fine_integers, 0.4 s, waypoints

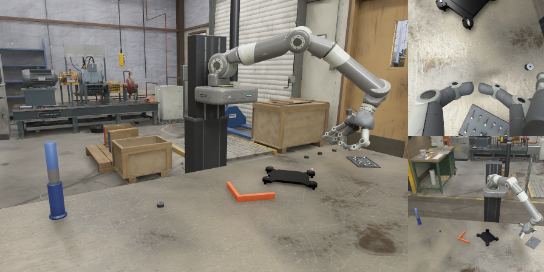R 596 293 89, -10 -43 -90, -98 22 1, 7, tips 0 -16 158, 30 124 157, 0 14 160, -30 124 157. Base. Camera 1342 -880 426, -84 50 -22, 51 86 0
59626,29277,8863,17188,-21474,3947,705,0,-1618,15757,3034,12427,15713,0,1417,15981,-3034,12393,15745,0,0,0

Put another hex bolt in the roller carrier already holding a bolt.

60041,38422,5845,15136,-26859,777,761,0,-1669,15798,3034,12439,15704,0,1451,15999,-3034,12427,15714,1,0,0
